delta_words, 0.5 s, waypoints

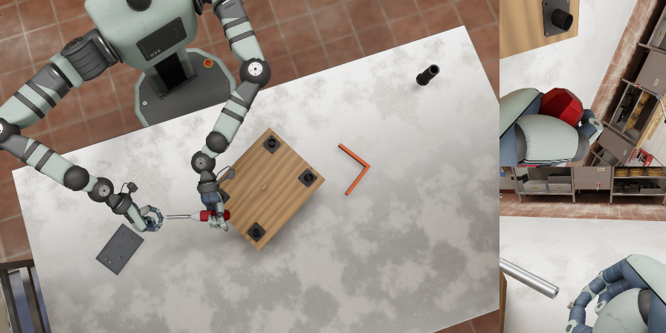R -265 1225 32, 74 66 12, 10 8 -99, 0, tips 15 34 90, 16 44 92, 6 37 56, -8 35 50. L -91 1154 -8, 4 -40 -91, -26 -89 38, 0, tips 30 -54 86, 16 -29 61, 4 -28 60, -8 -25 56. Base. Camera 1418, 0 99 15, 100 0 0

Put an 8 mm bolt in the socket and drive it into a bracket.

R right 1 up 4 near 1 tipaway 1 ccw 10 tipright 11t500502498i500497498m500500500r500500500 L up 1 tipaway 0 open 1t498491494i501492484m500490489r499490486 B500499500
